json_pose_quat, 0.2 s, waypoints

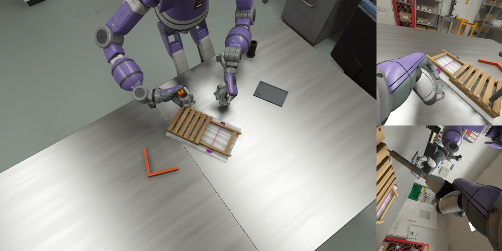R 428 -289 173, 96 26 -10, -24 95 19, 0, tips 36 66 101, 20 37 70, 6 35 69, -9 32 63. L 414 -147 58, 0 -71 -71, -100 0 0, 3, tips 17 -34 106, 18 -60 108, 6 -43 74, -10 -40 66. Base. Camera 899 -590 1100, -39 22 -89, 55 84 -3
{"right": {"position": [0.428, -0.289, 0.173], "rotation": [0.655, -0.027, 0.740, 0.154], "gripper": 0.000, "thumb": [0.036, 0.066, 0.101], "index": [0.020, 0.037, 0.070], "middle": [0.006, 0.035, 0.069], "ring": [-0.009, 0.032, 0.063]}, "left": {"position": [0.414, -0.147, 0.058], "rotation": [0.272, 0.653, -0.653, 0.270], "gripper": 0.003, "thumb": [0.017, -0.034, 0.106], "index": [0.018, -0.060, 0.108], "middle": [0.006, -0.043, 0.074], "ring": [-0.010, -0.040, 0.066]}, "base": [0.000, 0.000, 0.000]}

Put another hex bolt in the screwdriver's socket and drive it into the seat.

{"right": {"position": [0.421, -0.279, 0.177], "rotation": [0.667, -0.053, 0.733, 0.126], "thumb": [0.034, 0.070, 0.099], "index": [0.021, 0.046, 0.055], "middle": [0.006, 0.045, 0.056], "ring": [-0.011, 0.044, 0.053]}, "left": {"position": [0.414, -0.146, 0.058]}}
